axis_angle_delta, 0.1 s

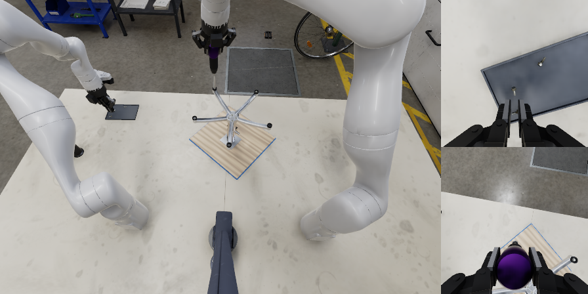R 543 62 1141, 37 8 -93, 19 -98 -1, 36. L 549 579 807, 0 0 -100, -29 -96 0, 9. Camera -93 4 1570, 51 3 -86, 6 -100 0

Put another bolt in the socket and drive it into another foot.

right position: 0.2 0.0 -0.2; gripper: 2.7
left rotation: 0.09 0.97 -0.24 0.1; gripper: 1.0
